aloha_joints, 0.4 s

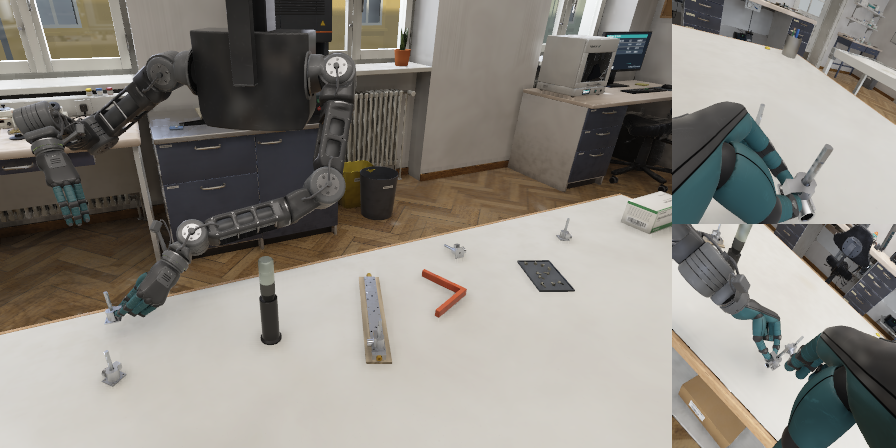R joints -2 52 10 122 -106 80 157, 441 -331 233, 0 0 -100, 70 72 0, 96, tips 15 -12 123, 21 106 124, 4 106 125, -13 107 122. L joints 36 3 -69 69 -16 -39 126, 591 -171 67, 28 -74 -61, -94 -35 -2, 4, tips 15 -31 124, 16 -55 125, 7 -45 63, -10 -43 56. Torso joints 380. Base. Camera 1291 377 685, -88 -9 -46, -11 99 1
[0.636, 0.045, -1.196, 1.210, -0.283, -0.675, 2.197, 0.04, 0.015, -0.031, 0.124, 0.016, -0.055, 0.125, 0.007, -0.045, 0.063, -0.010, -0.043, 0.056, -0.035, 0.912, 0.174, 2.125, -1.844, 1.398, 2.737, 1.00, 0.015, -0.012, 0.123, 0.021, 0.106, 0.124, 0.004, 0.106, 0.125, -0.013, 0.107, 0.122, 0.380, 0.000, 0.000, 0.000]

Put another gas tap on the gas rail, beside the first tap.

[0.446, 0.250, -1.155, 1.633, -0.446, -0.978, 2.295, 0.00, 0.017, -0.046, 0.119, 0.019, -0.040, 0.119, 0.007, -0.045, 0.063, -0.010, -0.042, 0.056, -0.035, 0.912, 0.173, 2.125, -1.846, 1.397, 2.736, 1.00, 0.015, -0.012, 0.123, 0.021, 0.106, 0.124, 0.004, 0.106, 0.125, -0.013, 0.107, 0.122, 0.380, 0.000, 0.000, 0.000]
